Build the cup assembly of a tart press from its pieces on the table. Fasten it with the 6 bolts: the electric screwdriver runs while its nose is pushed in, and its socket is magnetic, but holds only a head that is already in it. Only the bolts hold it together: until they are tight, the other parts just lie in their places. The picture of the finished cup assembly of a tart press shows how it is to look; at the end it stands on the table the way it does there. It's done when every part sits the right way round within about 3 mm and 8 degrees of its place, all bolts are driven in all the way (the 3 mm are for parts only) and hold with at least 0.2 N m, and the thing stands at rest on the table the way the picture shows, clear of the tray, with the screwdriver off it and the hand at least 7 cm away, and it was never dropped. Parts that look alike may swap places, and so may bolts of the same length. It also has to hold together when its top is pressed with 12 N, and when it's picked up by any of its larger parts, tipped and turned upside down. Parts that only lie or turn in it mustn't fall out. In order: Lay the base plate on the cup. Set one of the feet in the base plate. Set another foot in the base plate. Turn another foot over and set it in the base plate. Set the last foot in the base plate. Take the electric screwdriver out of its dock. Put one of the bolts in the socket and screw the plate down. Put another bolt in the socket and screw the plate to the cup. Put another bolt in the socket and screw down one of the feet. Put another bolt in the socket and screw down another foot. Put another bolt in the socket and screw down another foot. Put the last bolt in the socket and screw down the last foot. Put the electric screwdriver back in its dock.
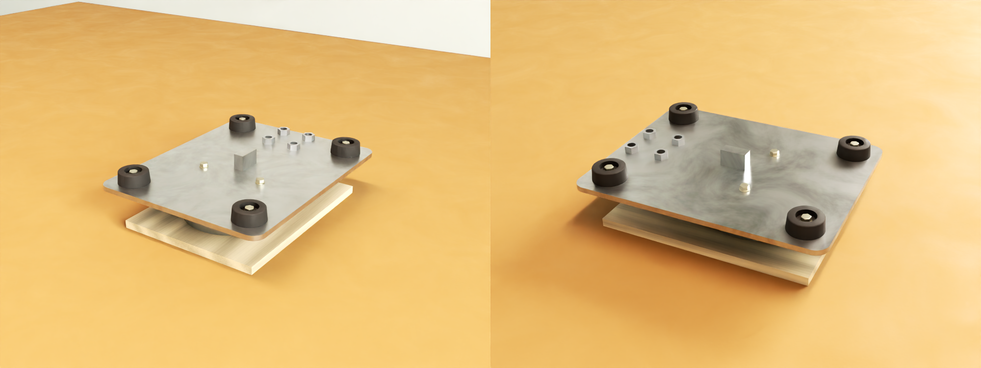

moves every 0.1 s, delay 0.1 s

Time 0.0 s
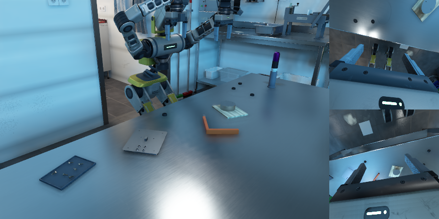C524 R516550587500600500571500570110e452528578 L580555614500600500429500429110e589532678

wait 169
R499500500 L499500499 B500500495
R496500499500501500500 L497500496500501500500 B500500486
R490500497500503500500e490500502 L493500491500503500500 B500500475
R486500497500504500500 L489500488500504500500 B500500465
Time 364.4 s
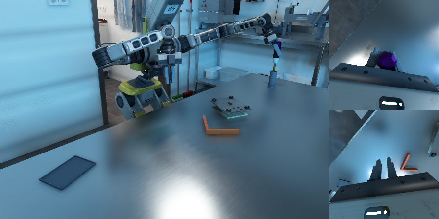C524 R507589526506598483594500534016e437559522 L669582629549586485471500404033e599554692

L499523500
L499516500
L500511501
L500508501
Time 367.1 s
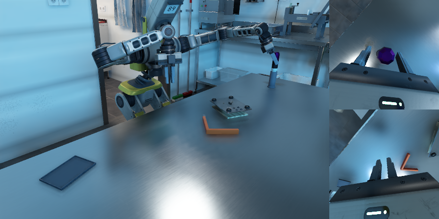C524 R507589526506598483594500534016e437559522 L666588630549586485471500404071e598556696

L485474505
L486476504
L490482503
L493488502
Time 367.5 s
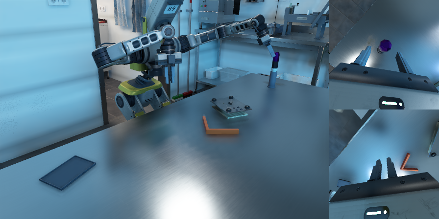C524 R507589526506598483594500534016e437559522 L660578632549586485471500404071e597554698

L497494501
L499498500
hold
L500500500
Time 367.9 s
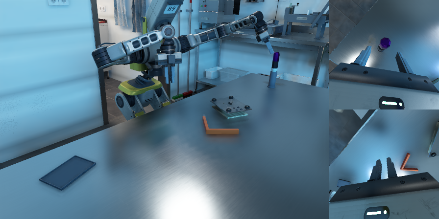C524 R507589526506598483594500534016e437559522 L658575632549586485471500404071e597554698

hold
hold
hold
hold
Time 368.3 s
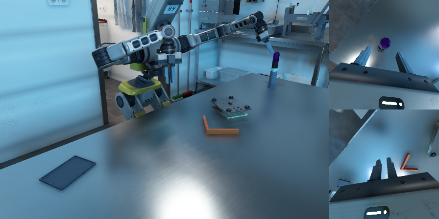C524 R507589526506598483594500534016e437559522 L658575632549586485471500404071e597554698

hold
hold
hold
hold
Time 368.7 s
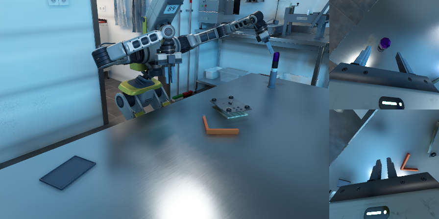C524 R507589526506598483594500534016e437559522 L658575632549586485471500404071e597554698

done
